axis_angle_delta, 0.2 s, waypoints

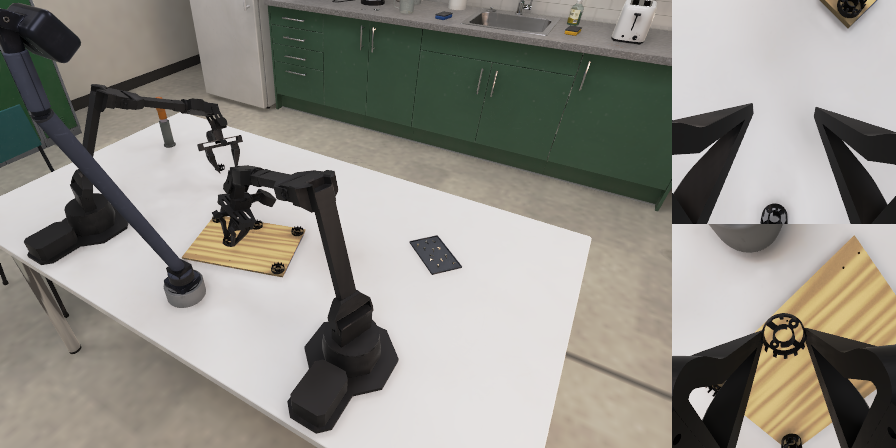R 162 -28 848, -22 13 -97, 39 92 4, 37. L 453 252 839, -24 -40 -88, -86 52 0, 56. Camera -491 -757 1633, 68 40 -62, 52 -86 0

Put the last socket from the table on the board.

right position: 0.6 -0.3 -1.1; rotation: -0.54 -0.73 -0.42 13.3; gripper: 3.3
left position: 4.4 6.8 -0.7; rotation: 0.85 -0.52 0.06 15.2
